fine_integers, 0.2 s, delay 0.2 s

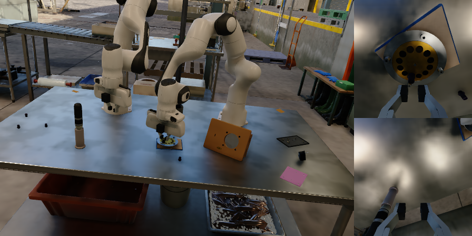R 480 -270 950, 0 0 -100, 50 86 0, 24. L 445 -28 811, 0 0 -100, 44 90 0, 16. Camera 1668 50 1460, -91 -2 -40, -6 99 9
48033,-26999,95010,-8156,-30314,-6,2410,44451,-2821,81136,-7012,-30615,24,1613

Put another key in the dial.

48029,-27003,95018,-8157,-30313,-9,2410,49789,-2511,85438,-9050,-30079,6,1613
